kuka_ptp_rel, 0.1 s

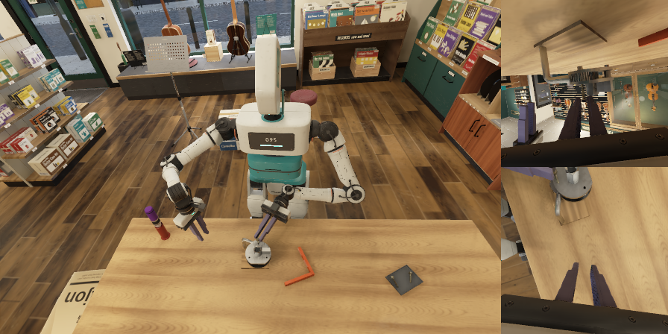R joints 66 49 -53 95 -100 101 -30, 501 -258 161, 5 16 -99, 94 -33 0, 26. L joints 31 30 -83 121 -45 -63 83, 466 -21 136, 91 -40 -13, 40 92 -3, 13. Torso joints 335. Base. Camera 983 137 1038, -71 -21 -67, -19 98 -10

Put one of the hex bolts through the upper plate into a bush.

L: PTP_REL {A1 -0.14, A2 -0.06, A3 -0.03, A4 -0.29, A5 -0.25, A6 0.16, A7 0.22}
L: GRIP(0.0)
